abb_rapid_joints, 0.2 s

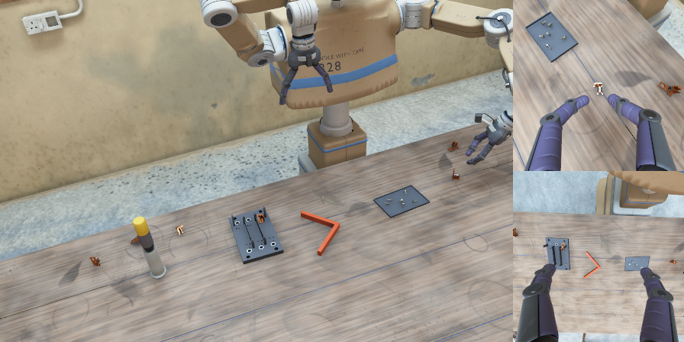R joints 145 32 -97 123 -84 50 91, 273 -213 388, 0 0 -100, 0 100 0, 126, tips 0 -74 146, 0 74 147. L joints 94 31 -125 60 -60 49 92, 414 280 96, -28 -43 -86, -85 53 0, 27, tips 0 22 146, 0 -22 147. Torso joints 499. Base. Camera 1374 -617 1025, -78 16 -61, 29 95 -12
T_ROB_R: MoveAbsJ [145.0,32.1,-96.9,122.7,-83.7,50.0,90.6], vmax, fine, tool0;
T_ROB_R: g_MoveTo 126.1;
T_ROB_R: Set_thumb [0.0,-74.4,146.1];
T_ROB_R: Set_index [0.0,73.6,146.7];
T_ROB_L: MoveAbsJ [94.2,31.1,-125.4,60.3,-60.1,49.2,91.5], vmax, fine, tool0;
T_ROB_L: g_MoveTo 27.5;
T_ROB_L: Set_thumb [0.0,22.3,146.0];
T_ROB_L: Set_index [0.0,-21.7,146.7];
Set_torso [499.1];
Set_base [0.0,0.0,0.0];

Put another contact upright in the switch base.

T_ROB_L: MoveAbsJ [90.6,29.8,-125.5,57.3,-58.0,48.8,90.9], vmax, fine, tool0;
T_ROB_L: g_MoveTo 27.9;
T_ROB_L: Set_thumb [0.0,22.9,146.7];
T_ROB_L: Set_index [0.0,-22.1,146.8];
Set_base [0.0,0.1,0.0];
